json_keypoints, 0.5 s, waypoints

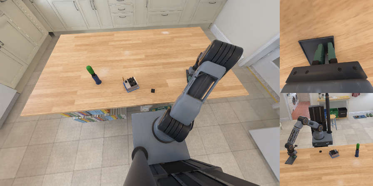R 422 -316 21, -15 4 -99, 23 97 0, 13. Base. Camera 4 159 654, 47 -5 -88, -11 -99 0
{"arm": {"points": [440.4, -320.1, 139.6, 418.6, -331.5, 21.0, 426.0, -299.6, 21.1]}, "base": [0.0, 0.0, 0.000]}

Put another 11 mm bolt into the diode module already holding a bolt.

{"arm": {"points": [440.0, -319.7, 139.6, 419.5, -325.7, 21.0, 424.4, -304.5, 21.1]}, "base": [0.1, 0.0, 0.000]}
